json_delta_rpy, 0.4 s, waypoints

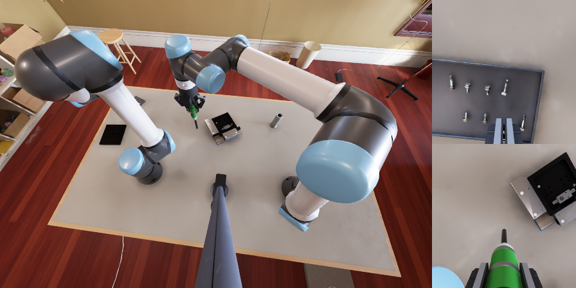R 318 169 302, 1 0 -100, 0 -100 0, 31. L 497 715 54, 0 0 -100, -95 30 0, 2. Camera -100 7 842, 42 5 -91, 12 -99 0

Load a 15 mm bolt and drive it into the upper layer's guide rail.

{"right": {"position": {"x": 0.0, "y": -0.2, "z": -10.5}, "rotation": {"roll": 0.1, "pitch": 0.0, "yaw": 0.0}, "grip": 0.00}, "left": {"position": {"x": -17.2, "y": -55.0, "z": 20.7}, "rotation": {"roll": -8.3, "pitch": 5.5, "yaw": 14.5}, "grip": 0.00}}
